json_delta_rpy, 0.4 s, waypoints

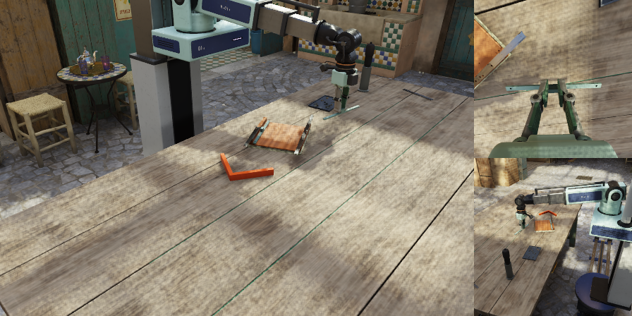R 678 104 85, 1 1 -100, 17 99 1, 17. Base. Camera 1288 -1081 610, -59 63 -50, 73 68 0

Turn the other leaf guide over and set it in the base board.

{"arm": {"position": {"x": -38.6, "y": -145.8, "z": 0.2}, "rotation": {"roll": -0.1, "pitch": -0.6, "yaw": 27.2}, "grip": 0.00}}
